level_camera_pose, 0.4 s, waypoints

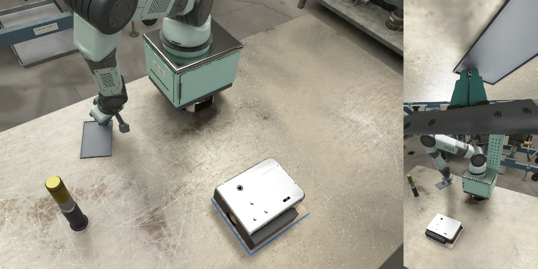R -268 807 649, -32 91 25, -62 0 -79, 6. Camera 829, 6 80 60, 100 -8 0
R433702412468591525438500421006

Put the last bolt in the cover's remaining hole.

R429702411468591525439500421000
